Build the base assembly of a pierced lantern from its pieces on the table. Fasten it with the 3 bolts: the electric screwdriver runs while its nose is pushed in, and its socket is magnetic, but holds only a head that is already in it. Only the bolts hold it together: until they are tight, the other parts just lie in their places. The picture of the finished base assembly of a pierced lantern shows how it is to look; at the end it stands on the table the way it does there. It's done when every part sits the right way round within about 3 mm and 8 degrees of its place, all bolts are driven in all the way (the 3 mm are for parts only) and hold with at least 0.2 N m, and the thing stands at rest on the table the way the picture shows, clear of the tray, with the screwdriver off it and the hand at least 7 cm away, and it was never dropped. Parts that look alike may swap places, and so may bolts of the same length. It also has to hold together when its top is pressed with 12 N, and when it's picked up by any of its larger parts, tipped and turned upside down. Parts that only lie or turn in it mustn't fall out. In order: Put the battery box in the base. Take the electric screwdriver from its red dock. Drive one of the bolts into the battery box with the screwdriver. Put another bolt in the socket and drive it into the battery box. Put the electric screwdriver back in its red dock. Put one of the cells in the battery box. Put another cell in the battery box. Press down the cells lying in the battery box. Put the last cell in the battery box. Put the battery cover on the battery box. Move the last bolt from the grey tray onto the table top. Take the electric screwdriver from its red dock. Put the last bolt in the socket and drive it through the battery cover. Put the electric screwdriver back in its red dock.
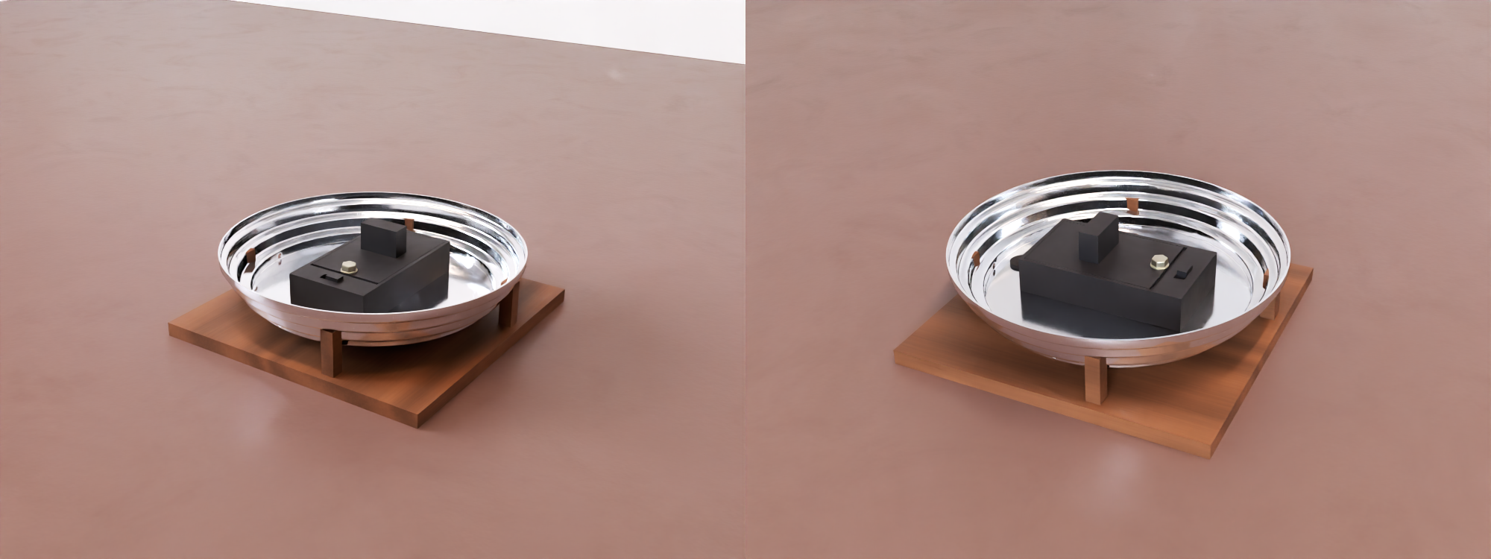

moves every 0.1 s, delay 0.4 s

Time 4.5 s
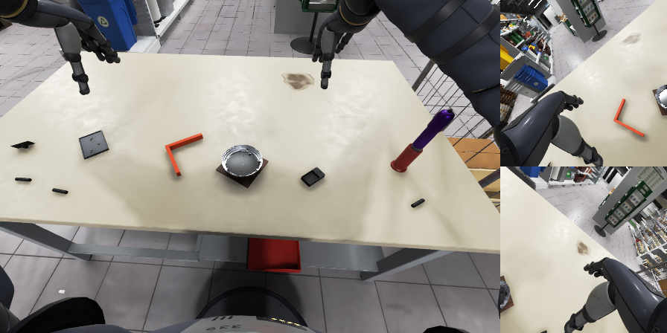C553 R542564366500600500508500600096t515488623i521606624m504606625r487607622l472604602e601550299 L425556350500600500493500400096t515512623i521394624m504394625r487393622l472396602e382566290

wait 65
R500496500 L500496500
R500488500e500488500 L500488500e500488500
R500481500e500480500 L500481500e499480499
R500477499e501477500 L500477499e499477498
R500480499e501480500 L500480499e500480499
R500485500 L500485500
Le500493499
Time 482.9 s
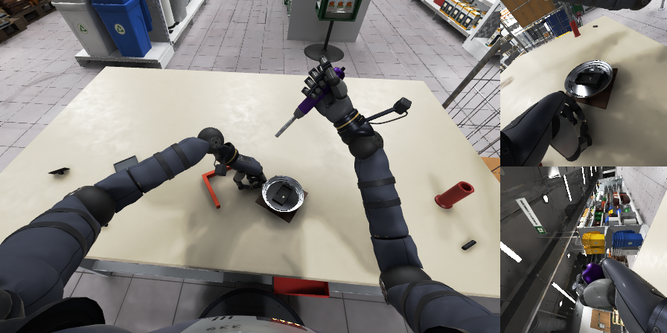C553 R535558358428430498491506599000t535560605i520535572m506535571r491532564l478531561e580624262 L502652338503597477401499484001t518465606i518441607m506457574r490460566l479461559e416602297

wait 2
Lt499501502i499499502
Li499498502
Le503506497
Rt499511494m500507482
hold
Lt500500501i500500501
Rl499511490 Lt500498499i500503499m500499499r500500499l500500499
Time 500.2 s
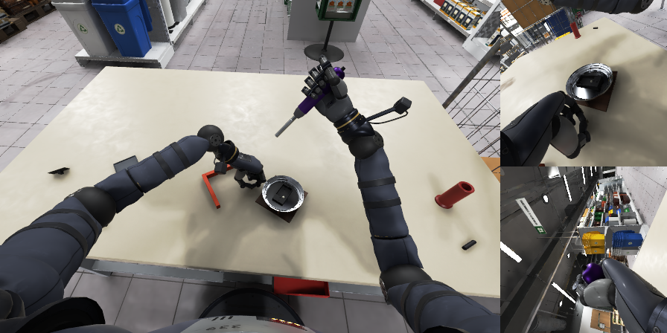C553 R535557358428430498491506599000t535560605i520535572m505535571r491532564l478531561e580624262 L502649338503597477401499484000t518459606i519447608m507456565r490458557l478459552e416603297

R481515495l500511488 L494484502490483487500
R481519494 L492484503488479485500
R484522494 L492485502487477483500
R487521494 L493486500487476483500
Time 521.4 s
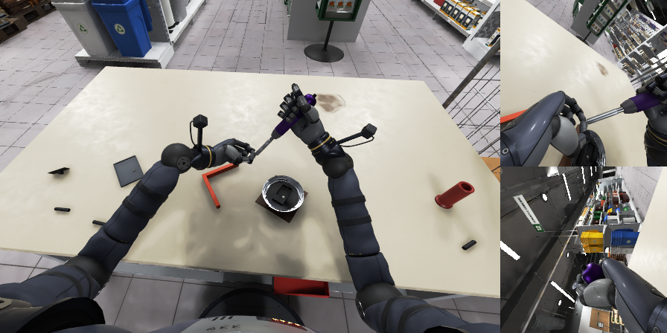C553 R521571353428430497491506599000t535561605i520535572m505535571r491532564l478531561e567630254 L505619345593533486498466406000t518459606i519447608m507456565r490458557l478459552e414623268

hold
Lt500501500i499497500m500500502r500501502l500501501
hold
L500501499t500502500i500497499m500501503l500500502
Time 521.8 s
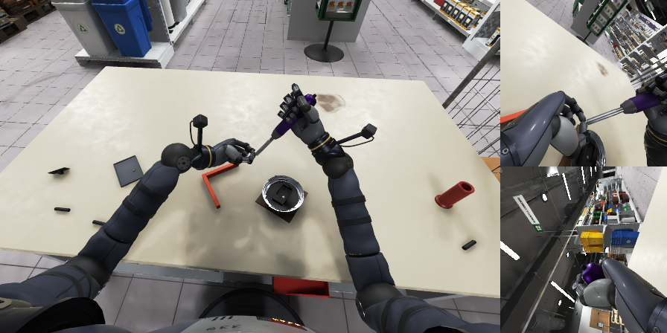C553 R521571353428430498491506599000t535561605i520535572m505535571r491532564l478531561e567630254 L505619345593533486498466406000t517461606i519445608m507456565r490458557l478459552e414623268

L498502499i500498500m500501505r500501504l501501503
Rl499511488 L496505498499501500500t500503501i500498500m500501505r500501504l501502503
L491509494498502501500m500500505r500501504l501502503
R500499499500500499500 L487514489496503504500r500500503l500501502
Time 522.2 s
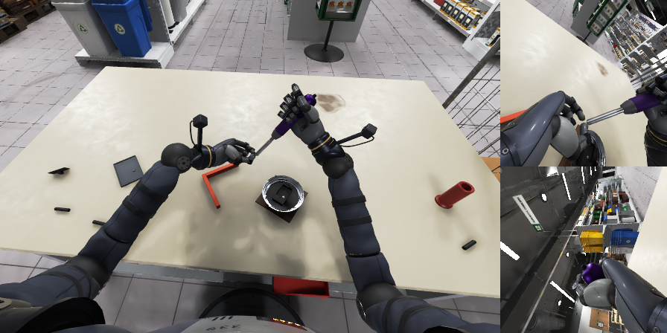C553 R521571353428430498491506599000t535561605i520535572m505535571r491532564l478531561e568630254 L505619345593533486498466406000t518463606i518442608m507456566r490459559l478460553e414623268

R499501495501501496500 L488517480491506508500t500501500m500500502r500500502l500500502
R499503489502501493500r499511490 L494519470487509511500r500500502
R500509481504502488500e524499487 L502518465486511512500m500500501l500500501
R500514475505503482500l499511489 L508515466487511512500l500499501
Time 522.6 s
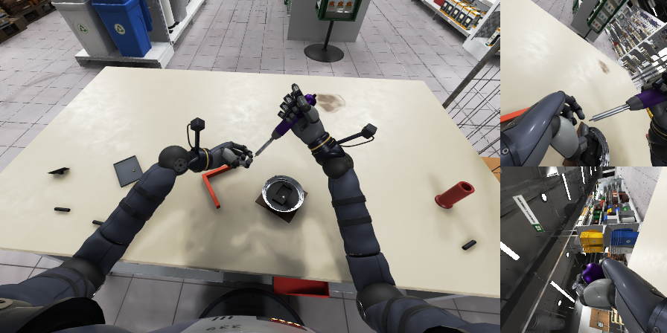C553 R521571353428431498491506599000t535561605i520535572m505535571r491532564l478531560e568630254 L502623342592535482496463407003t518466607i518439608m507457573r490460564l479462557e410622266

R499521471506504478500 L509510474490508510500
R498526470507504476500 L507506482493505506500
R497529476506503479500 L503502491496503503500
R498528484505502484500
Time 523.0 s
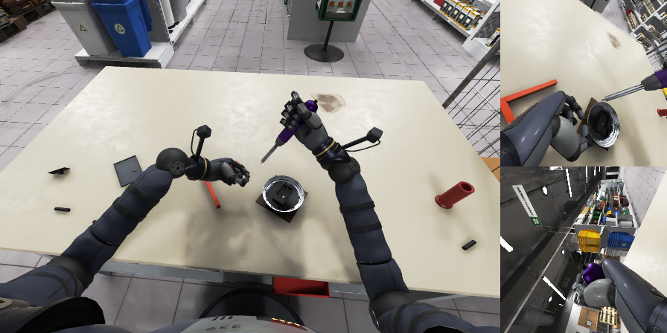C553 R521576345417445497495502600000t535561605i520535572m505535571r491532564l478531560e578629249 L501631328581544462492444417003t518467606i518439608m507457574r490460566l479461559e407619268

R499523491504501489500
R500516496502500494500
R500510499 L500500500
R500505500500500499500
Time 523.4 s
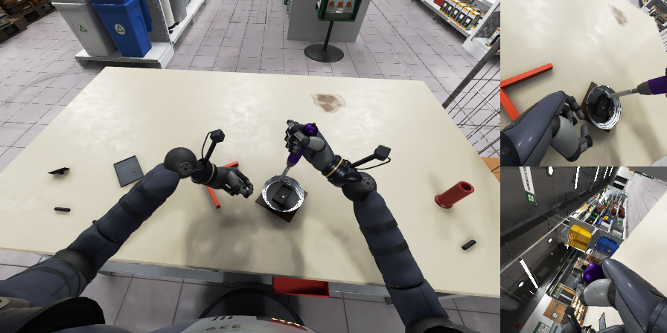C553 R519588336405470498500496600000t535561605i520535572m505535571r491532564l478531560e587628240 L503633323576546455491438422003t518467606i518439608m507457574r490460566l479461559e408619270

R499502500
hold
R500500499500500499500
hold
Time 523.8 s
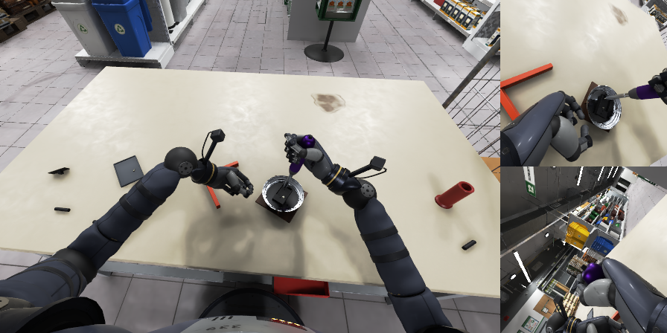C553 R519595334403477498500493600000t535561605i520535572m505535571r491532564l478531560e587628236 L503633323576546455491438422003t518467606i518439608m507457574r490460566l479461559e408619270

R500499500
hold
hold
hold
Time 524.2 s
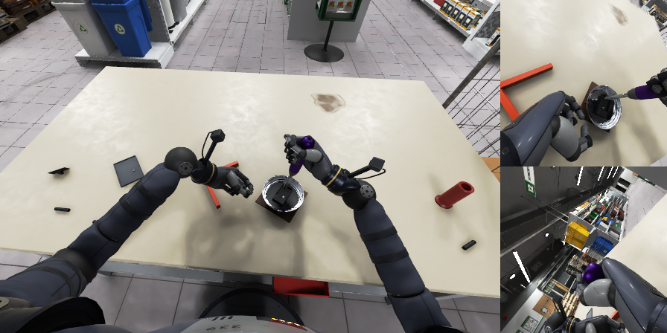C553 R519595334403477498500493600000t535561605i520535572m505535571r491532564l478531560e587628236 L503633323576546455491438422003t518467606i518439608m507457574r490460566l479461559e408619270

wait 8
Rm501507483
hold
hold
Ri501510482
Rl500512489
hold
hold
hold
Rl499511489
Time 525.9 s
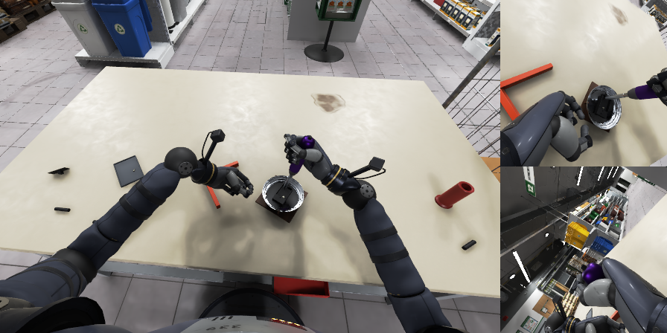C553 R519595334403477498500493600000t535561605i519535572m506535571r491532564l478531561e587628236 L503633323576546455491438422003t518467606i518439608m507457574r490460566l479461559e408619270

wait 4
Rr498511490
Rm500507482
hold
hold
Rr499511490
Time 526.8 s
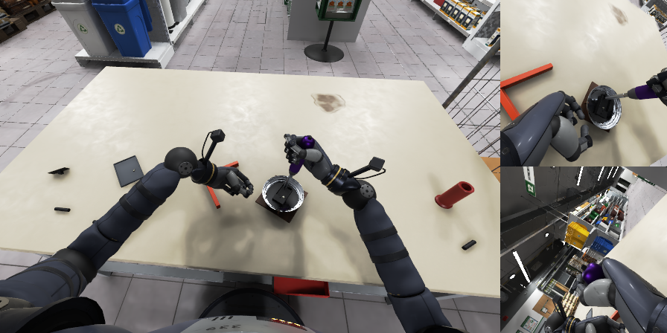C553 R519595334403477498500493600000t535561605i519535572m506535571r490532564l478531561e587628236 L503633323576546455491438422003t518467606i518439608m507457574r490460566l479461559e408619270

Ri502509482
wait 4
Rr500511490
hold
hold
hold
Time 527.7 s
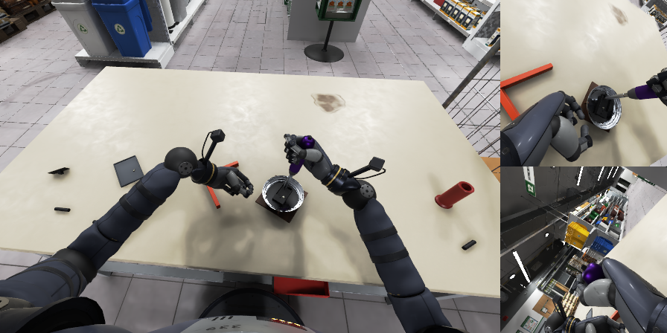C553 R519595334403477498500493600000t535561605i520535572m505535571r490532564l478531561e587628236 L503633323576546455491438422003t518467606i518439608m507457574r490460566l479461559e408619270

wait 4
Rl499511490
hold
hold
Rr499511490
hold
Rl499511489
hold
